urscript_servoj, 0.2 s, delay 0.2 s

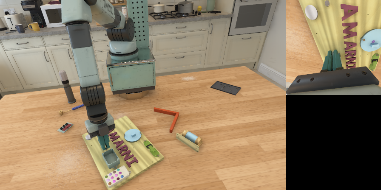R joints 24 54 11 109 -30 14 -14, 458 -150 52, 11 0 -99, -41 91 -5, 6. Camera 945 -31 575, -84 8 -54, 13 99 -7
servoj([0.4166, 0.9339, 0.1868, 1.9048, -0.5160, 0.2364, -0.2441])
rq_move(239)

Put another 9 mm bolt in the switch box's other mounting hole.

servoj([0.4069, 0.9595, 0.1715, 1.8967, -0.5200, 0.2145, -0.2404])
rq_move(255)
